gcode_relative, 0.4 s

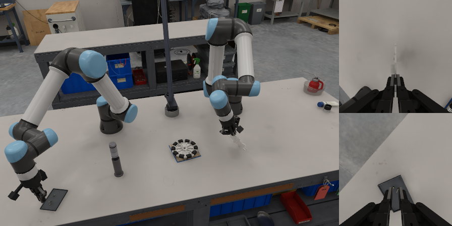R 607 -718 76, 0 0 -100, -71 -71 0, 13. L 466 235 150, -16 43 -89, 31 -84 -46, 3. Camera 1388 -263 958, -82 14 -56, 20 98 -4

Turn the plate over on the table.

T2 G91 G1 X8.3 Y-23.1 Z-19.6 A9.8 B3.6 C0.0 S0.4
